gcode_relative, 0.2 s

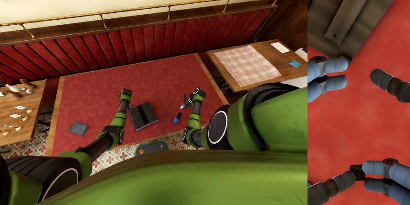R 410 -397 844, 6 -11 -99, 18 -98 11, 8, tips 0 -12 129, 12 13 131, -12 13 131. L 506 146 824, 0 -1 -100, -64 77 -1, 26, tips 0 22 130, 12 -21 130, -12 -21 130. Base. Camera 95 -15 1737, 43 -10 -90, -23 -97 0

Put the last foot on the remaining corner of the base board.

T1 G91 G1 X6.8 Y43.5 Z-1.7 A0.6 B0.2 C0.0 S0.0
T2 G91 G1 X0.0 Y0.0 Z0.0 A0.0 B0.0 C0.0 S25.9
